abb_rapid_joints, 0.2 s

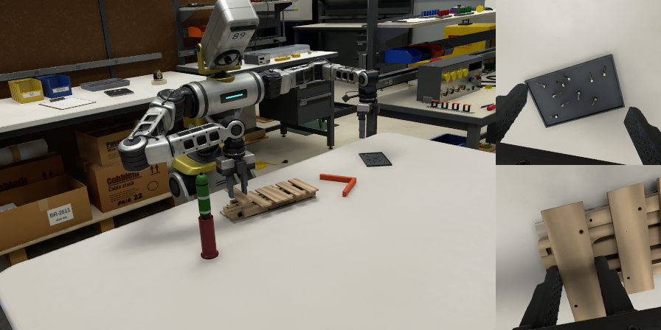R joints 67 53 -72 128 -101 98 -96, 336 -182 835, 0 0 -100, 20 98 0, 35. L joints 77 97 -77 109 92 -89 31, 318 481 876, 0 -1 -100, -33 94 -1, 100. Torso joints 326. Base. Camera 1396 -961 1398, -74 58 -34, 63 77 -7
T_ROB_R: MoveAbsJ [66.7,53.1,-71.8,128.3,-101.2,98.0,-96.4], vmax, fine, tool0;
T_ROB_R: g_MoveTo 34.6;
T_ROB_L: MoveAbsJ [76.9,97.3,-77.4,108.7,91.8,-89.1,30.9], vmax, fine, tool0;
T_ROB_L: g_MoveTo 100.0;
Set_torso [325.8];
Set_base [0.0,0.0,0.0];

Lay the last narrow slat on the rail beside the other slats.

T_ROB_R: MoveAbsJ [65.6,50.5,-73.3,127.0,-103.6,97.1,-96.6], vmax, fine, tool0;
T_ROB_R: g_MoveTo 24.5;
T_ROB_L: MoveAbsJ [76.4,97.5,-77.8,108.4,91.3,-88.4,30.5], vmax, fine, tool0;
Set_base [-0.2,0.0,0.0];
